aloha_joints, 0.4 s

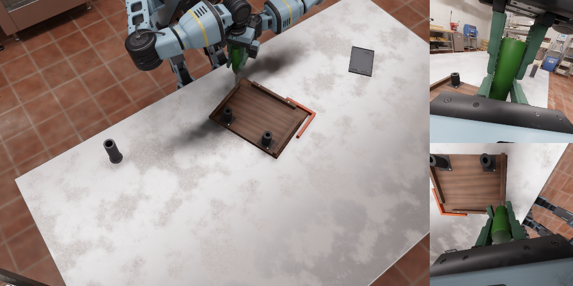R joints 125 32 -80 115 -84 97 -39, 440 -101 978, 5 3 -100, -84 -54 -6, 33. L joints 102 25 -102 122 -30 -44 -84, 451 -114 944, 54 -84 -1, -84 -54 -5, 33. Torso joints 369. Base. Camera 1117 -696 1961, -39 29 -88, 59 81 1
[1.773, 0.431, -1.772, 2.131, -0.531, -0.761, -1.462, 0.30, 2.173, 0.561, -1.395, 2.003, -1.467, 1.701, -0.689, 0.30, 0.369, 0.000, 0.000, 0.000]

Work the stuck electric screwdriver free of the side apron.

[1.779, 0.444, -1.775, 2.120, -0.545, -0.742, -1.435, 0.00, 2.168, 0.558, -1.395, 1.998, -1.500, 1.677, -0.695, 0.00, 0.369, 0.000, 0.000, 0.000]
